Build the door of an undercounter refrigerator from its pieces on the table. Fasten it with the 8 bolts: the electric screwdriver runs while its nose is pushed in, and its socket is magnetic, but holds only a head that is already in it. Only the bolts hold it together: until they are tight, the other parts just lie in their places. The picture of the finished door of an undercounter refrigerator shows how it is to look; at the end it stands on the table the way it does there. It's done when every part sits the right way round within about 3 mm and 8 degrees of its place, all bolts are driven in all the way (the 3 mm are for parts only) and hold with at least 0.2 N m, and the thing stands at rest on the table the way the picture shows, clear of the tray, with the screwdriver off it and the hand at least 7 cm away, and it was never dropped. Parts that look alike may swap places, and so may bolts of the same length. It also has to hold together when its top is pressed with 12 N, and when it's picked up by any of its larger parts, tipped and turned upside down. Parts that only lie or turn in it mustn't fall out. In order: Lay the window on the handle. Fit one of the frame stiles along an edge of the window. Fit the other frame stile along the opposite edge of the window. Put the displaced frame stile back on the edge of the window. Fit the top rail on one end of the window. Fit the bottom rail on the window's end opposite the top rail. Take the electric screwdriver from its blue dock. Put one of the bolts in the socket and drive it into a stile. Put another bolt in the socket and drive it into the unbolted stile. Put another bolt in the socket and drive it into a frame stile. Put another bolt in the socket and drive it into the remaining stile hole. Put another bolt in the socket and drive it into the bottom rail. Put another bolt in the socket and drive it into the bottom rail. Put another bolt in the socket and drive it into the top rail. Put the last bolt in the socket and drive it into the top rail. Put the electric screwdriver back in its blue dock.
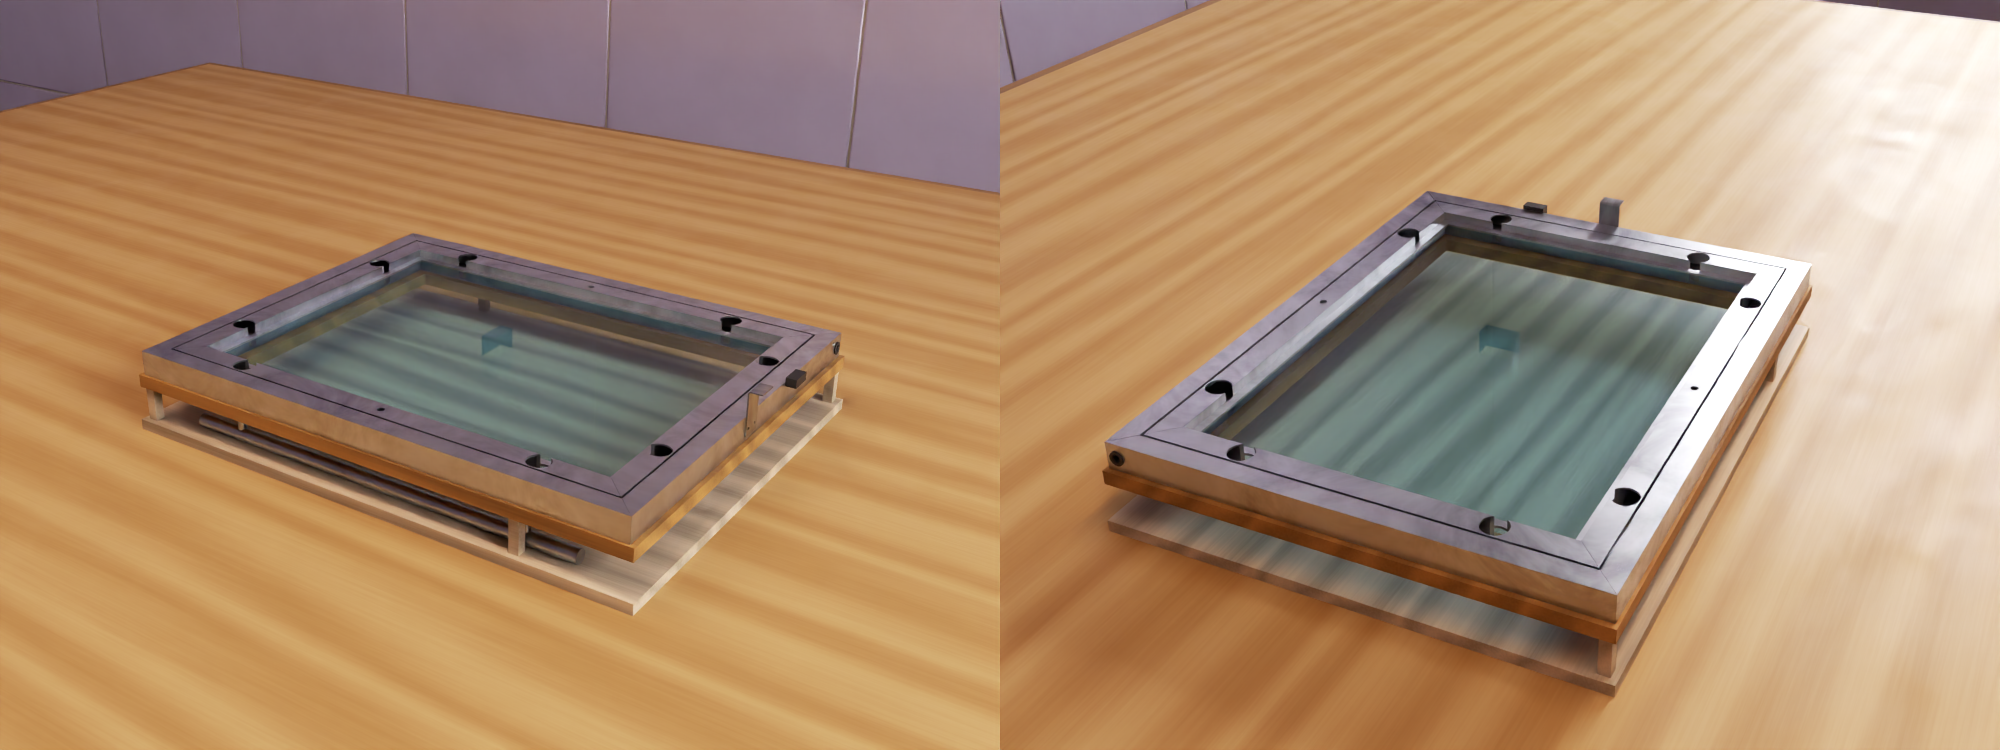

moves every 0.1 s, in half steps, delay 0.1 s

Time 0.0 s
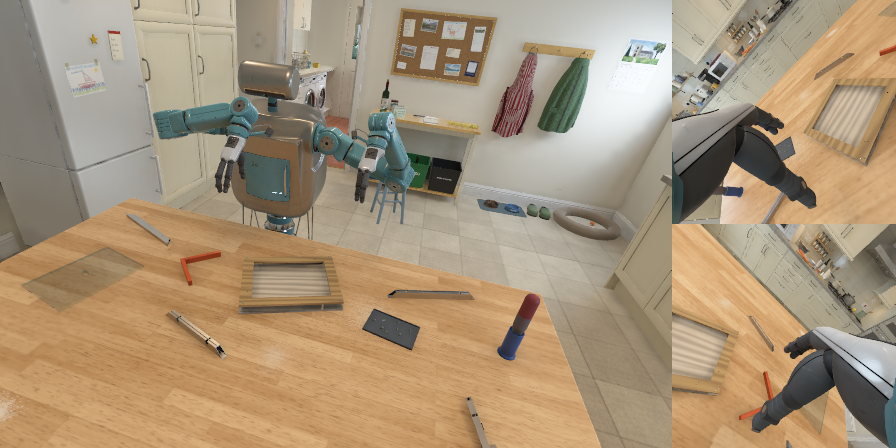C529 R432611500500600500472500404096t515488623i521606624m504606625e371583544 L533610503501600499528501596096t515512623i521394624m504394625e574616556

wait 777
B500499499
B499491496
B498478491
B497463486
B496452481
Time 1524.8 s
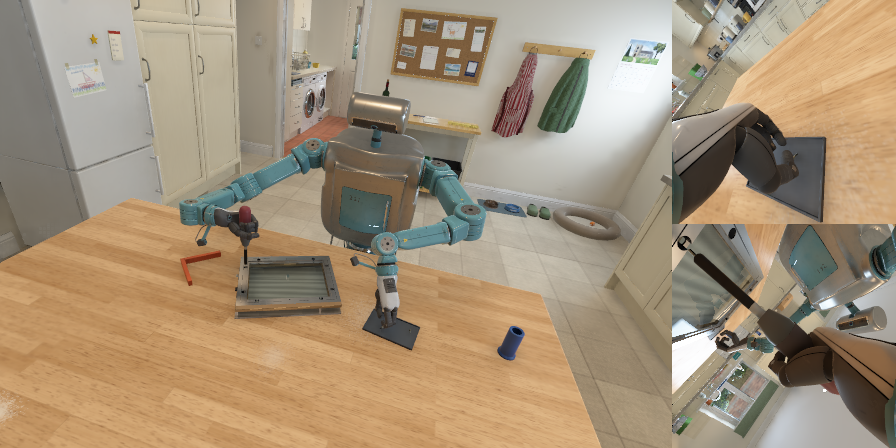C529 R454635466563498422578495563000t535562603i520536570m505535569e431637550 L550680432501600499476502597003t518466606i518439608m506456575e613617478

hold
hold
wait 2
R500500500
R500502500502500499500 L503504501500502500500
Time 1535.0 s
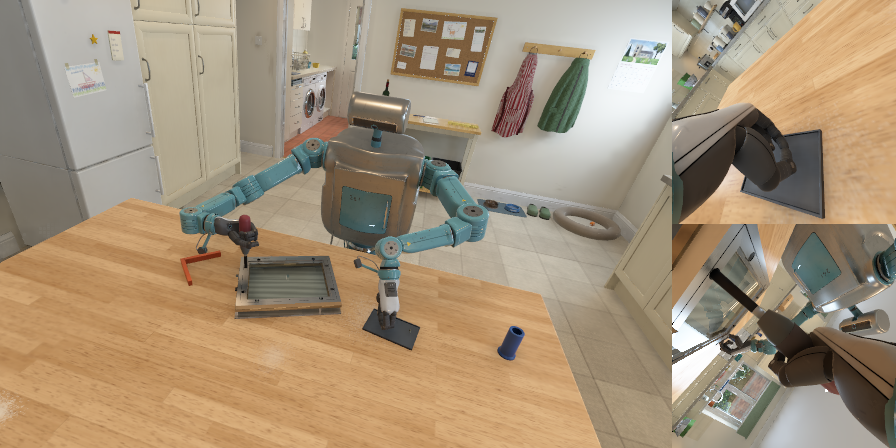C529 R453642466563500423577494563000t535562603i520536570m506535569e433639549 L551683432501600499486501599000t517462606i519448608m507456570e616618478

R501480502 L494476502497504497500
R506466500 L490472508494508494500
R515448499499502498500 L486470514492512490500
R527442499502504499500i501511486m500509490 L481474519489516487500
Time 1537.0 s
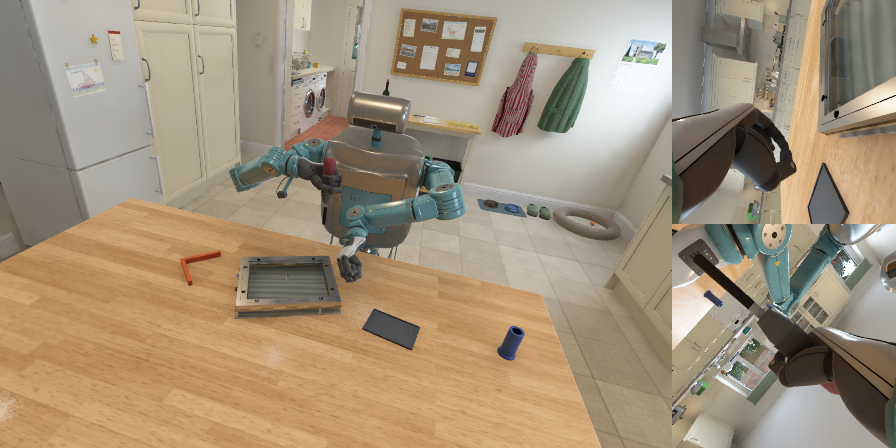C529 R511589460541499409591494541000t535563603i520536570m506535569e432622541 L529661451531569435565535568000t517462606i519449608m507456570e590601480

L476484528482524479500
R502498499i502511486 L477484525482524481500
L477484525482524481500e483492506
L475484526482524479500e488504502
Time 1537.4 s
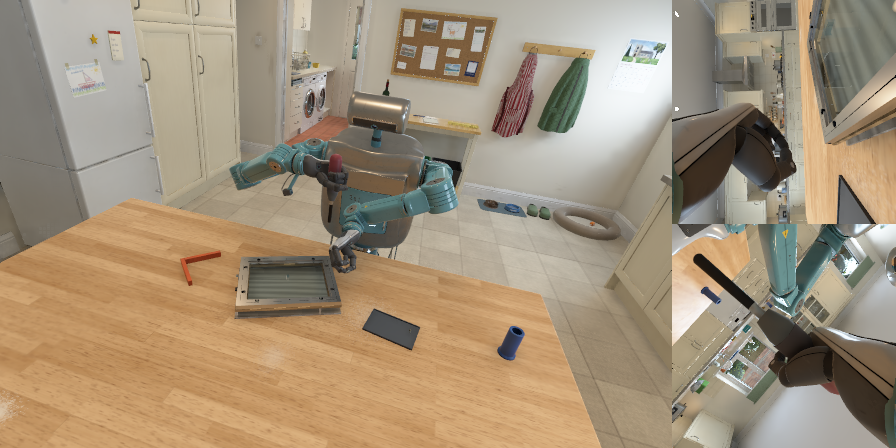C529 R513588459541498409591494541000t535563603i520536570m506535569e432621541 L523657456528554421580532550000t517462606i519449608m507456570e586598481

L475484526482524479500e492508501
L475484526482524479500e492508501
L476482528482522481500e492506501
L476484528482522481500e494508500
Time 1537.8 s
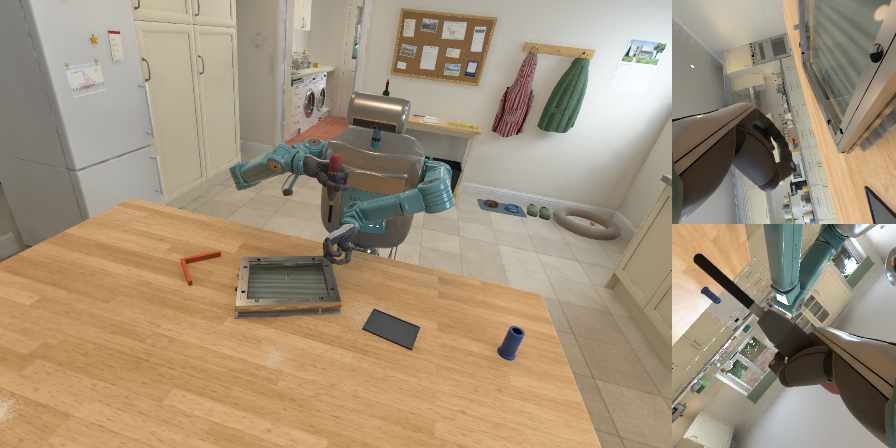C529 R513588459541498409591494541000t535563603i520536570m506535569e432621541 L517652462519537409593523529000t517462606i519449608m507456570e584600482

L477486525482524479500e498508501
L479488525482524479500e502506499
L478486523482524481500e502504499
L478486521483522483500e504506499
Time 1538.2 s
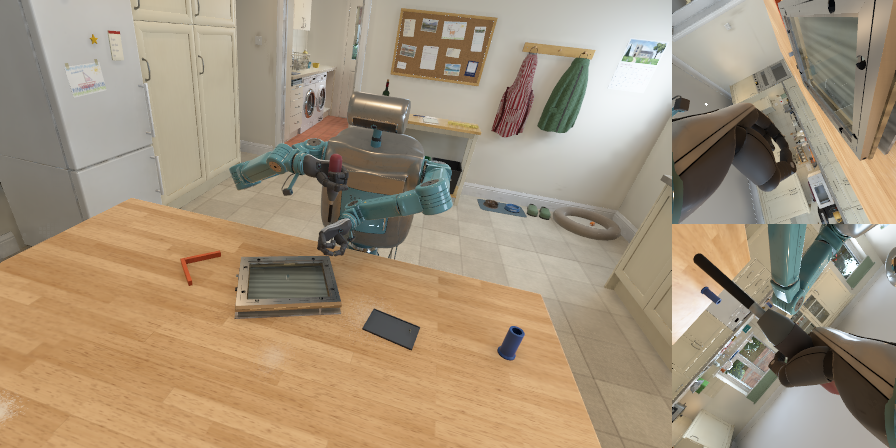C529 R513588459541498409591494541000t535563603i520536570m506535569e432621541 L512648466509525404598512513000t517462606i519449608m507456570e583601482

L481486518486520484500e507508495
L486490516489516487500e507510495
L491494510492510490500e508510497
L496496506496506495500
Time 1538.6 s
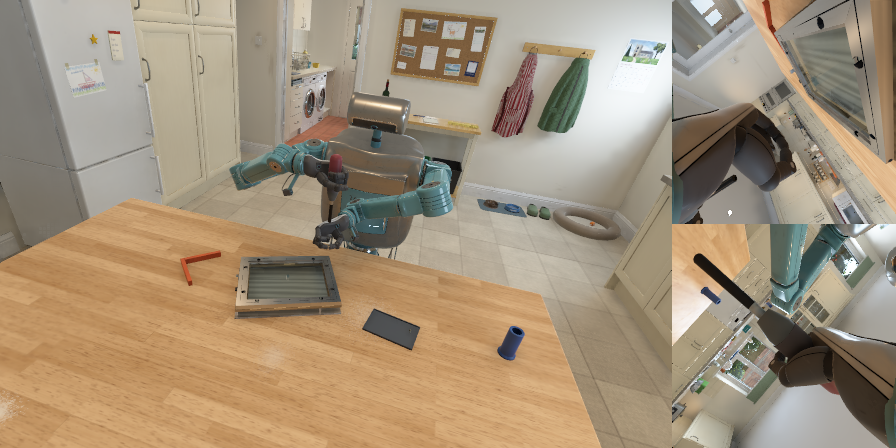C529 R513588459541498409591494541000t535563603i520536570m506535569e432621541 L508645469499515401600502499000t517462606i519449608m507456570e585603481

Li500501500
L500502500
hold
Lt500498499i500501499
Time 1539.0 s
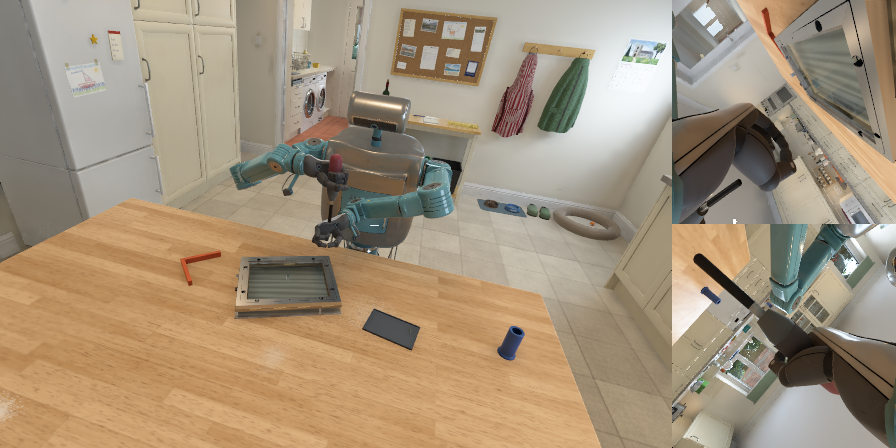C529 R513588459541498409591494541000t535563603i520536570m506535569e432621541 L508645469497514401600501497000t517462606i519449608m507456570e585603481

hold
hold
Rm499510490
hold
hold
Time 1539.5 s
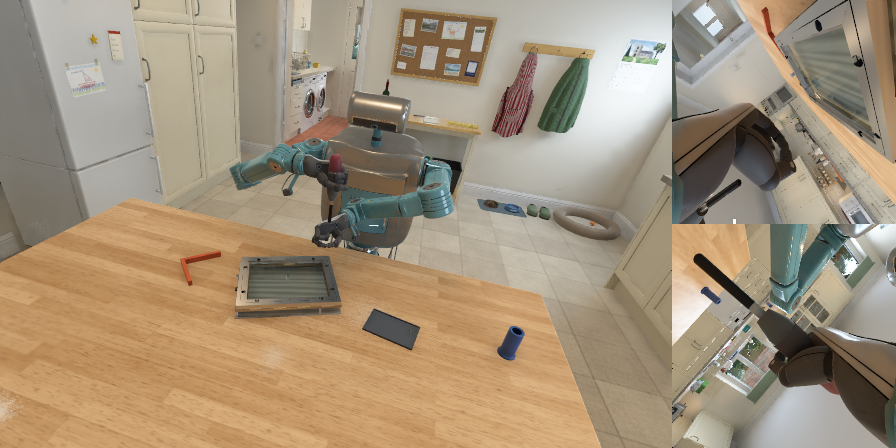C529 R513588459541498409591494541000t535563603i520536570m505535569e432621541 L508645470497514401600501497000t517461606i519448608m507456570e585603481

hold
hold
Rm500509490
hold
Rm501509490
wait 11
R500504500 L500500500497500499500e501506497
R499512498 L500500500497500497500e503512497
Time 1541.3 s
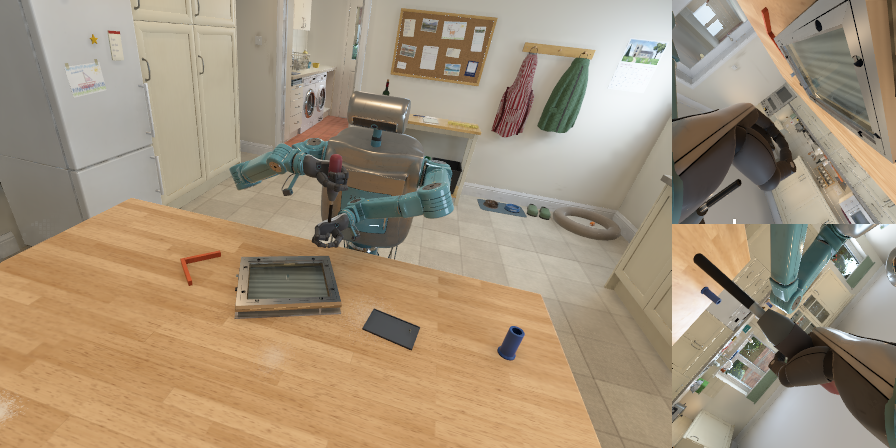C529 R513588459541498409591494541000t535563603i520536570m506535569e432621541 L508645470497513401600500497000t517461606i519448608m507456570e585603481

R499526496 L500500500496500495500e503516497
R501536497 L500500500496500495500
R502546499503498501500 L500500500496500495500t501499500e502508499
R502548499 L500500500496500495500
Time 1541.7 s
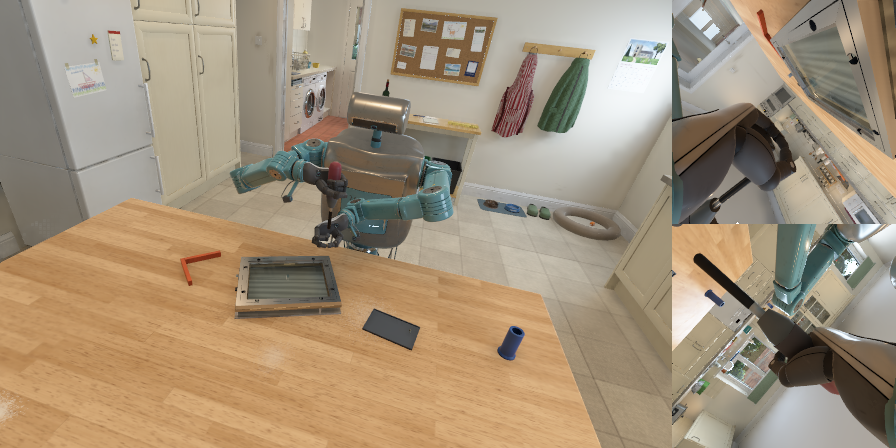C529 R513596459541499409591494541000t535563603i520536570m506535569e433626542 L508645469497511401600497497000t517461606i519448608m507456570e585606480

R502542499502498499500
R500532500
R499520498
R500512500
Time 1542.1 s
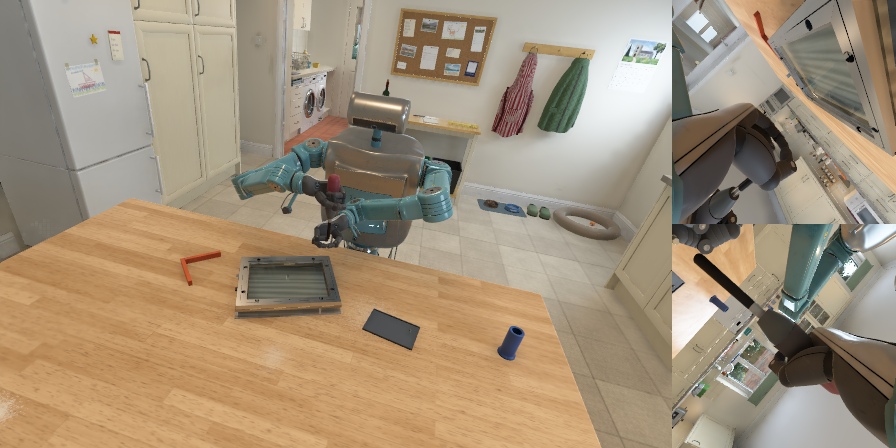C529 R513603458542498409591494542000t535563603i520536570m506535569e433632543 L508645469498510401600495497000t518461607i519448608m507456570e585606481

R500504500i503511486
hold
hold
hold
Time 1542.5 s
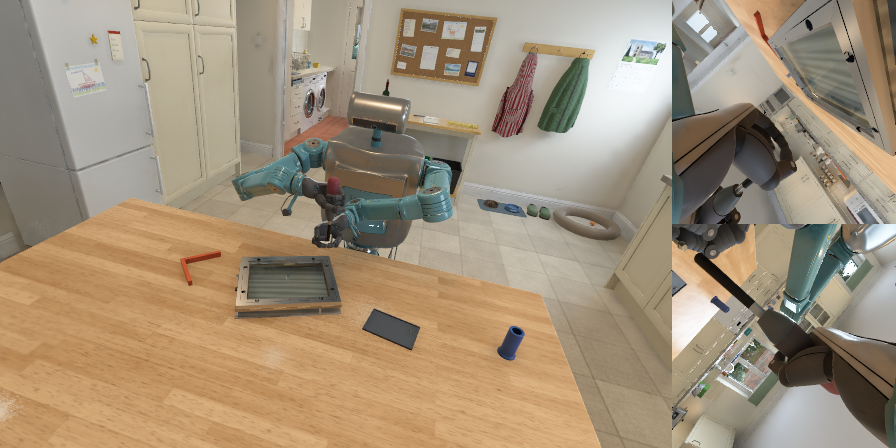C529 R513604458542499409591494542000t536562603i520536570m506535569e433632544 L508645469498510401600495497000t518461607i519448608m507456570e585606481

Ri502511486
hold
Lt500499499
Ri501511486 Li500502499
Rm499510491
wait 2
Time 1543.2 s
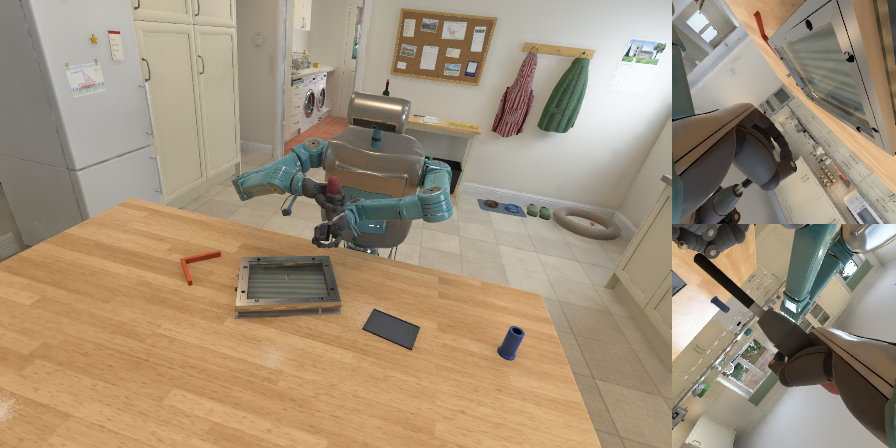C529 R513604458542499409591494542000t535563603i520536570m505535569e433632544 L508645469498510401600495497000t518461606i519449608m507456570e585606481

hold
hold
hold
Rm501509490
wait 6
Lt499499500
hold
hold
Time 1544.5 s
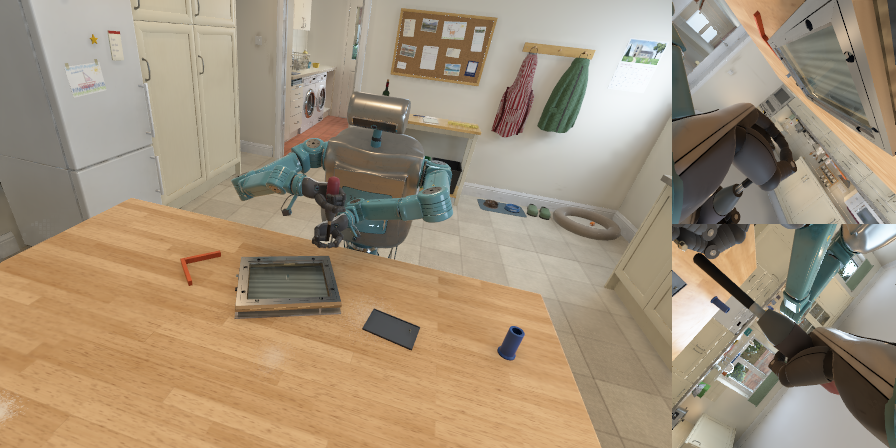C529 R513604458542499409591494542000t535563603i520536570m506535569e433632544 L508645469498510401600495497000t518462606i519449608m507456570e585606481

hold
Rm500509490 Lt500498499
hold
hold
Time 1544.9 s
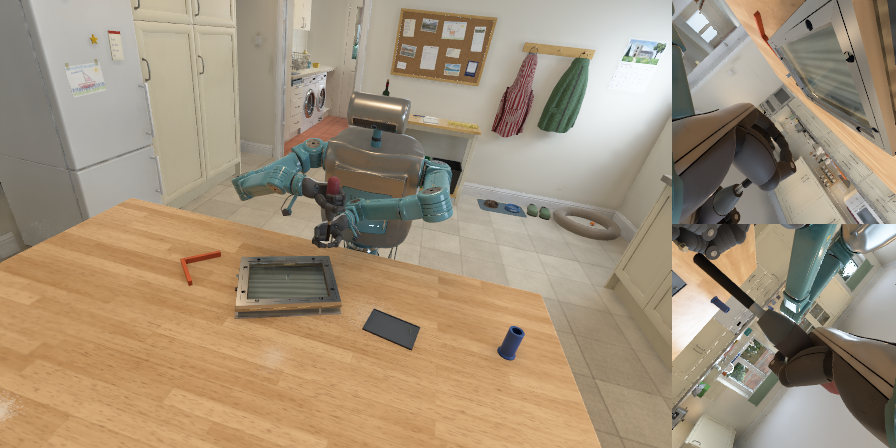C529 R513604458542499409591494542000t535563603i520536570m506535569e433632544 L508645469498510401600495497000t517462607i519449608m507456570e585606481

Ri502511487
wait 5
L501500502499498498500
L501498502499496496500
L501494502499492496500
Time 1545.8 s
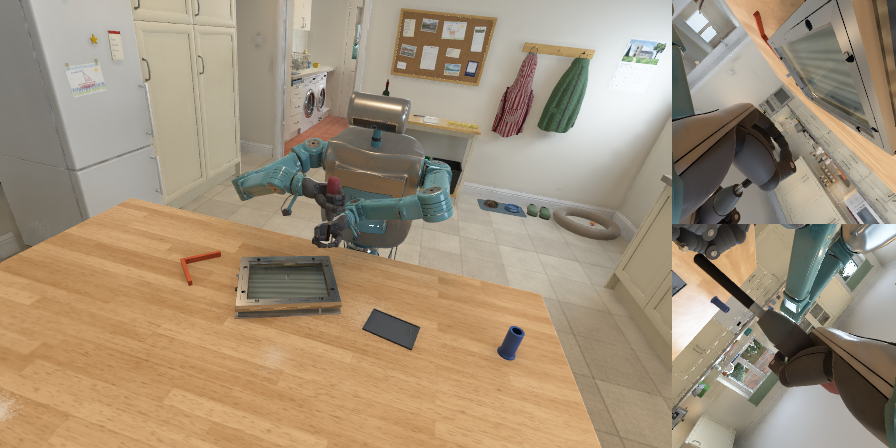C529 R513604458542499409591494542000t535563603i520536570m506535569e433632544 L508645470499509400600494498000t517462607i519449608m507456570e585606481

L501492504498488494500
L499490504498490494500
L501492502501494496500
L500492500
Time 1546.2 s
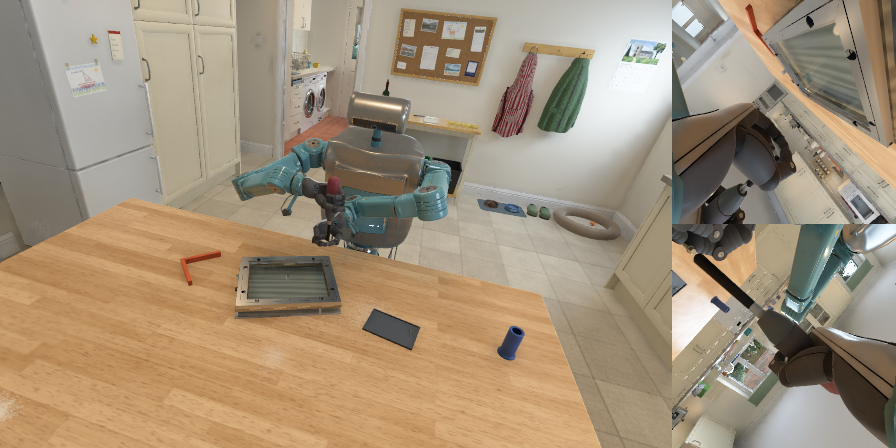C529 R513604458542499409591494542000t535563603i520536570m506535569e433632544 L508643470506509401599491505000t517462607i519449608m507456570e582605482

L500494500
L500496500
L500496500
Ri502510486
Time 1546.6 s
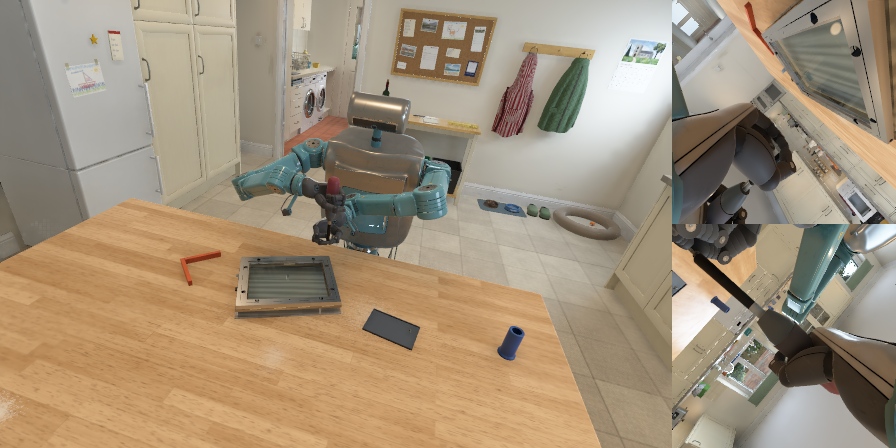C529 R513604458542499409591494542000t535563603i520536570m506535569e433632544 L508642470506509401599490505000t517462607i519449608m507456570e582605482

L500496500
L500496500
L500496500
L500496500t500498499
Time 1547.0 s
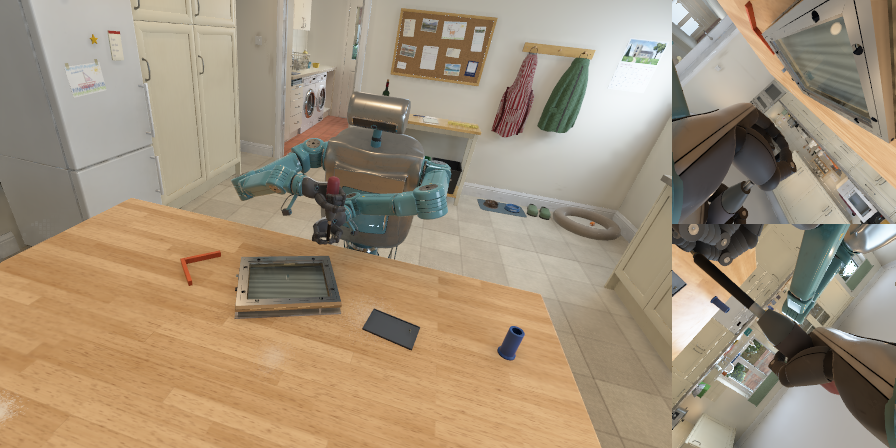C529 R513603458542499409591494542000t535563603i520536570m506535569e433632543 L508642470506509401599490505000t518462607i519449608m507456570e582605482

L500496500
hold
hold
L500502500
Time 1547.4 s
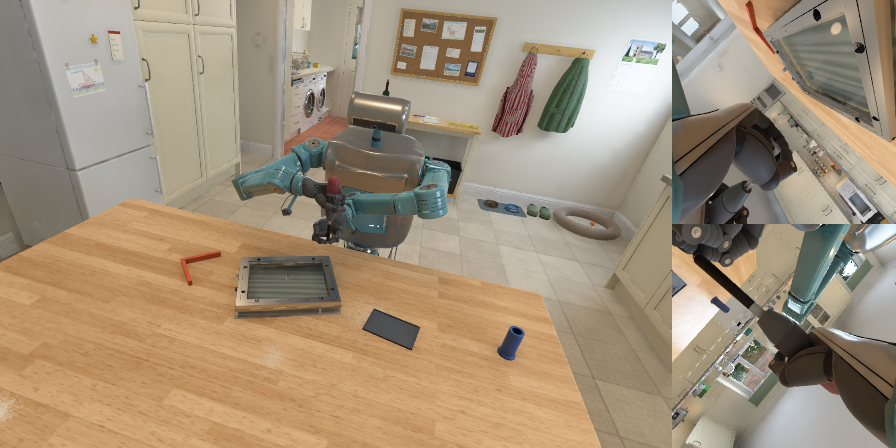C529 R513604458542499409591494542000t535563603i520536570m506535569e433632543 L508641470506509401599490505000t518462607i519448608m507456570e582604482

L500506500
L500512500
L501516502
R500498500501498502500 L501518502
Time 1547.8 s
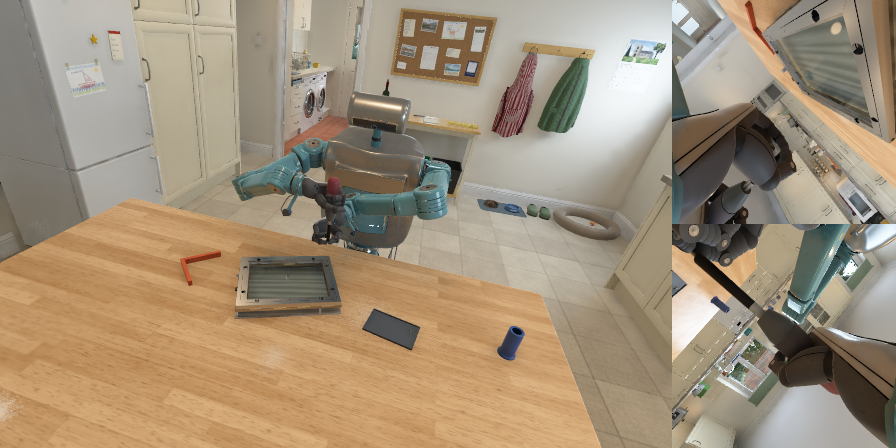C529 R513604458542498409591494542000t535563603i520536570m506535569e433632544 L508643470506509401599490505000t517461606i519449608m507456570e582606482

L500514500
L500508500
hold
hold
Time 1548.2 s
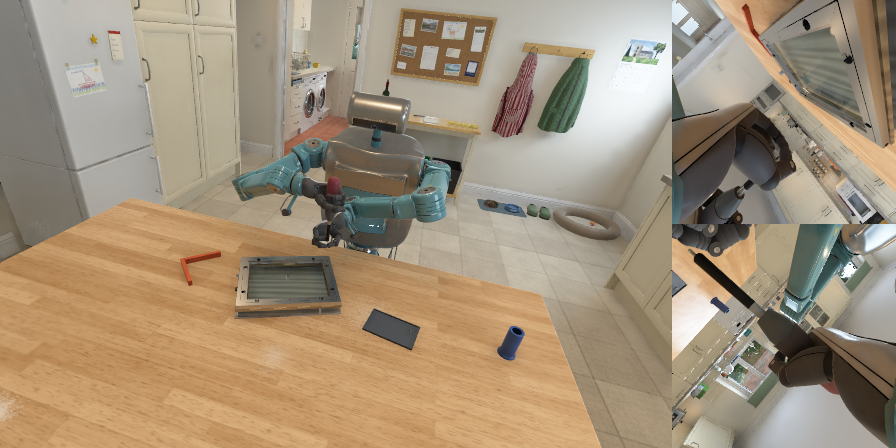C529 R513604458543498410590494543000t535563603i520536570m506535569e434632543 L508645470506509401599490505000t518461606i519449608m507456570e581607482

hold
hold
hold
hold
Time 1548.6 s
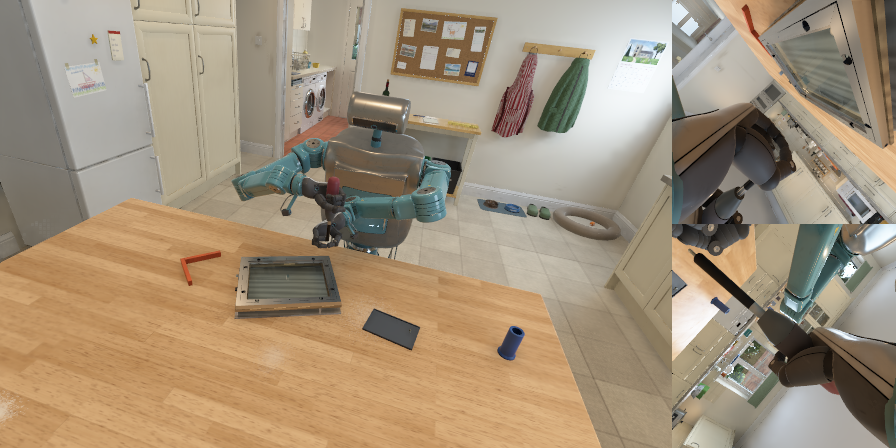C529 R513604458543499410590494543000t535563603i520536570m506535569e434632543 L508645470506509401599490505000t518461606i519449608m507456570e581607482

hold
hold
hold
Ri501511486
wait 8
Rm500509489
hold
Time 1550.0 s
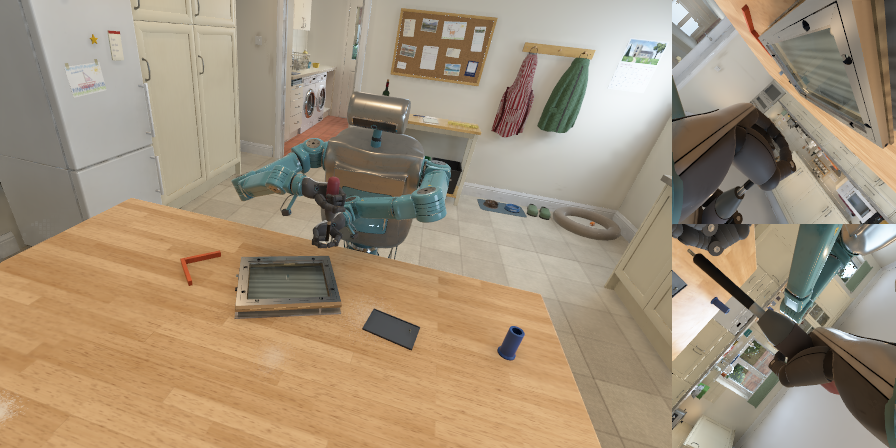C529 R513604458543499410590494543000t535563603i520536570m505535569e434632543 L508645470506509401599490505000t518461606i519449608m507456570e581607482

Ri502510486
hold
hold
hold
hold
hold
Rm500509490
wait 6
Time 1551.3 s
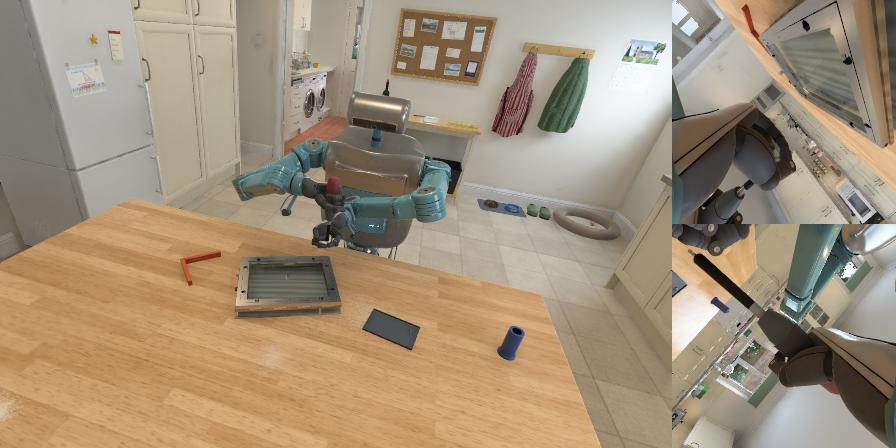C529 R513604458543499410590494543000t535563603i520536570m505535569e434632543 L508645470506509401599490505000t518461606i519449608m507456570e581607482

hold
hold
hold
hold
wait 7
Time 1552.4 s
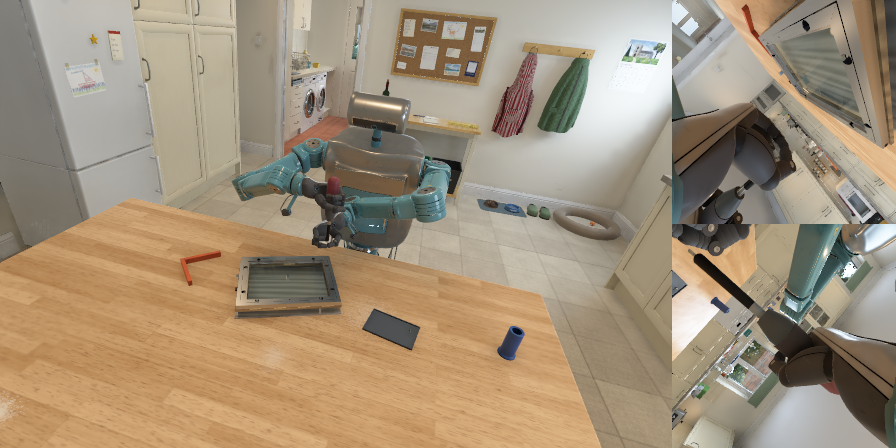C529 R513604458543499410590494543000t535563603i520536570m505535569e434632543 L508645470506509401599490505000t518461606i519449608m507456570e581607482

hold
hold
Rm500510491
hold
hold
hold
hold
Rm500509490
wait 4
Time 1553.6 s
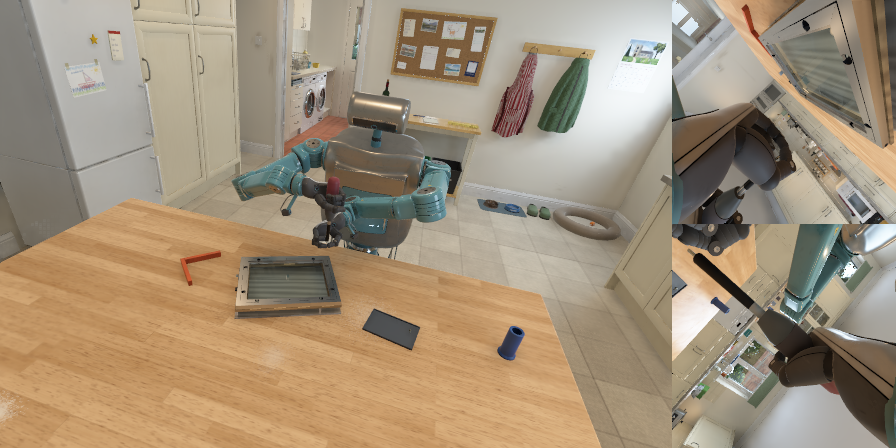C529 R513604458543499410590494543000t535563603i520536570m505535569e434632543 L508645470506509401599490505000t518461606i519449608m507456570e581607482

hold
hold
hold
hold
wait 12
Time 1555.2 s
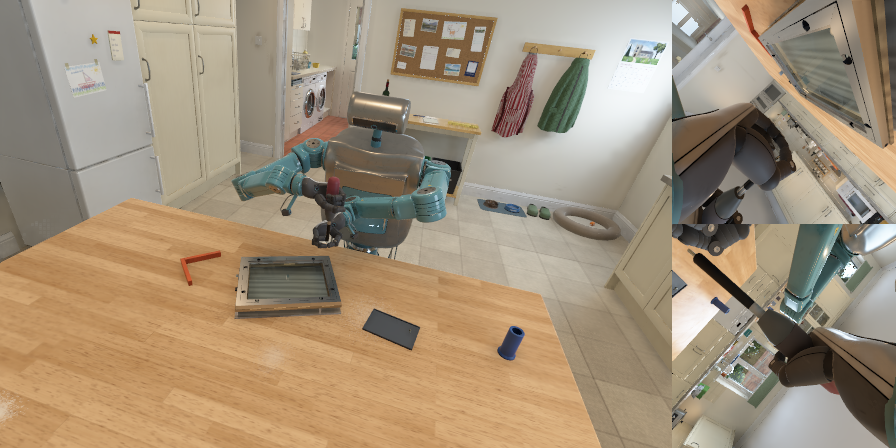C529 R513604458543499410590494543000t535563603i520536570m505535569e434632543 L508645470506509401599490505000t518461606i519449608m507456570e581607482

hold
hold
Rm501509490
hold
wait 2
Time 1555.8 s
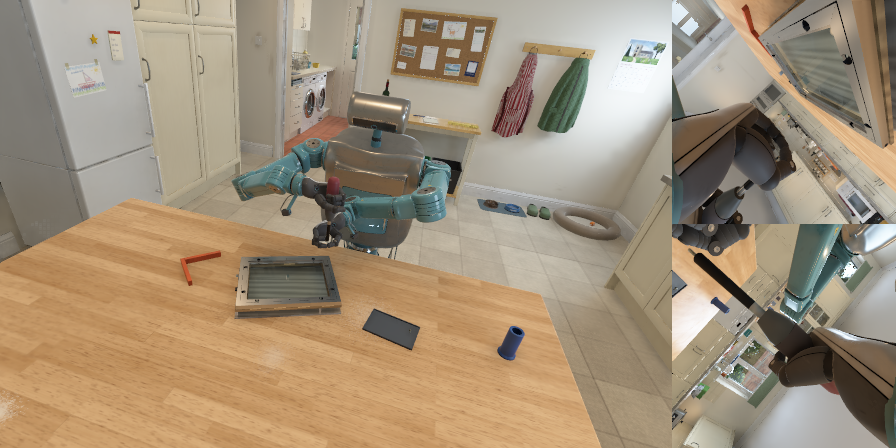C529 R513604458543499410590494543000t535563603i520536570m506535569e434632543 L508645470506509401599490505000t518461606i519449608m507456570e581607482

hold
hold
hold
Rm500509490
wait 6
Rm499509490
hold
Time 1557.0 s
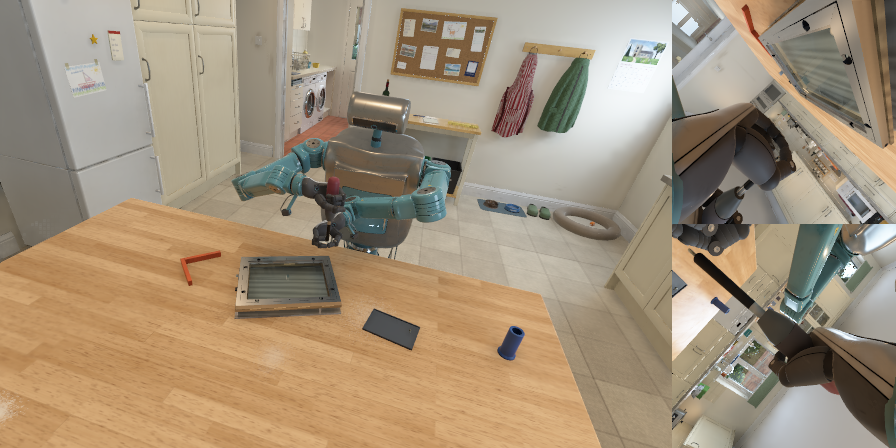C529 R513604458543499410590494543000t535563603i520536570m506535569e434632543 L508645470506509401599490505000t518461606i519449608m507456570e581607482

hold
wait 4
Rm501509489
hold
hold
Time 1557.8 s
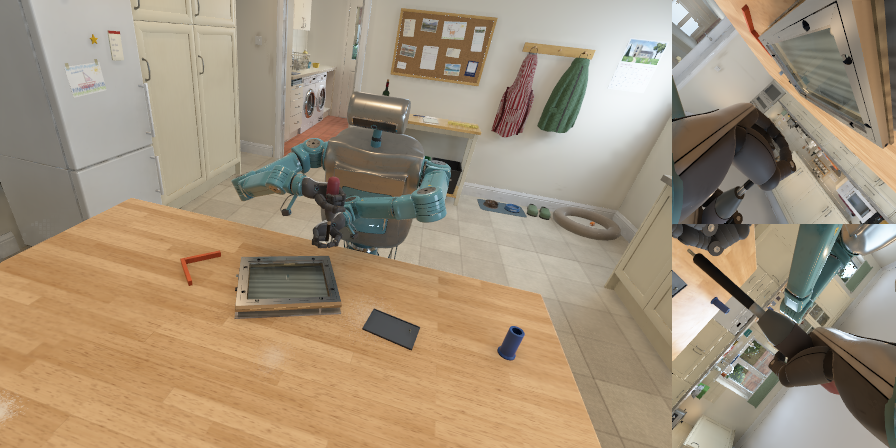C529 R513604458543499410590494543000t535563603i520536570m506535569e434632543 L508645470506509401599490505000t518461606i519449608m507456570e581607482

Rm500509490
hold
hold
hold
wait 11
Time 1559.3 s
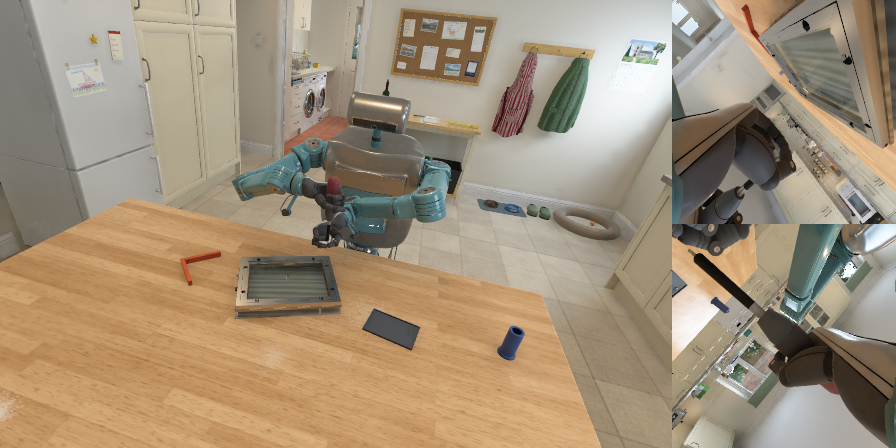C529 R513604458543499410590494543000t535563603i520536570m505535569e434632543 L508645470506509401599490505000t518461606i519449608m507456570e581607482

hold
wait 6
Rm500510491
Ri502511486
hold
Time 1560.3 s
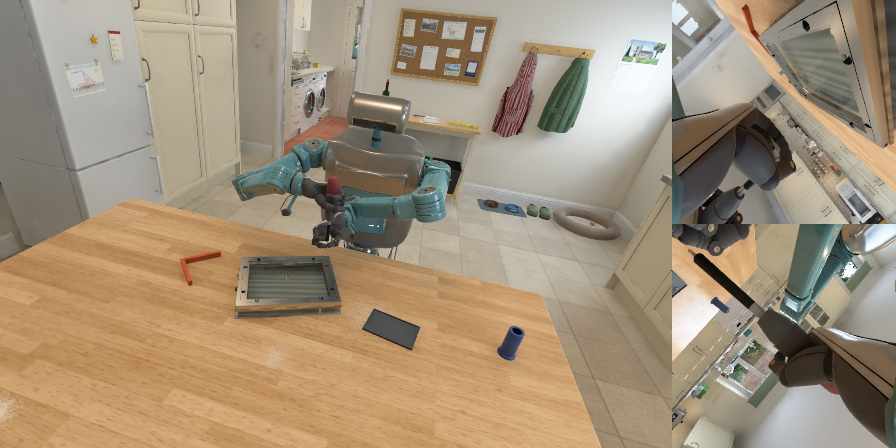C529 R513604458543499410590494543000t535563603i520536570m505535569e434632543 L508645470506509401599490505000t518461606i519449608m507456570e581607482

hold
hold
Rm500509490
hold
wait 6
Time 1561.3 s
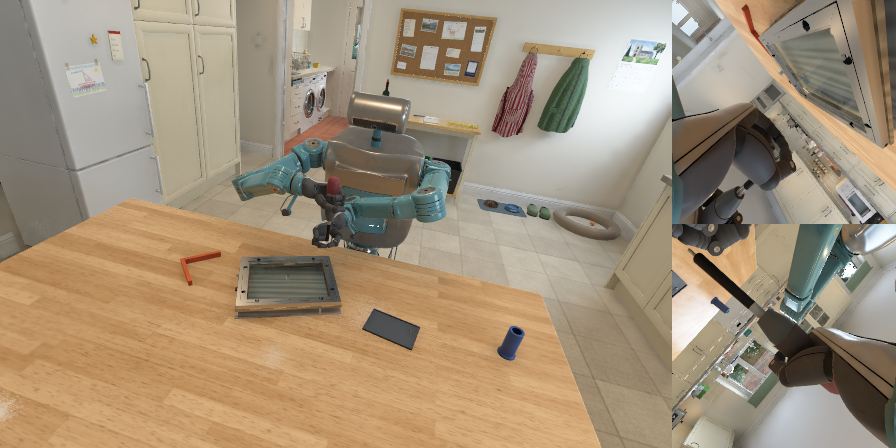C529 R513604458543499410590494543000t535563603i520536570m505535569e434632543 L508645470506509401599490505000t518461606i519449608m507456570e581607482

hold
hold
hold
hold
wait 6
